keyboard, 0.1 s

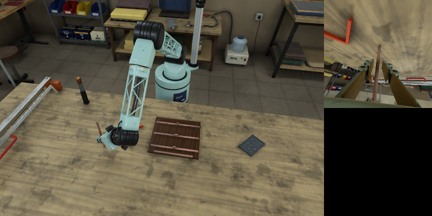R -347 1000 778, -55 66 51, -69 -1 -72, 34. Base. Camera 1120, 0 70 71, 100 0 0

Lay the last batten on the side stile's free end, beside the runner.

> w1 q4 x1
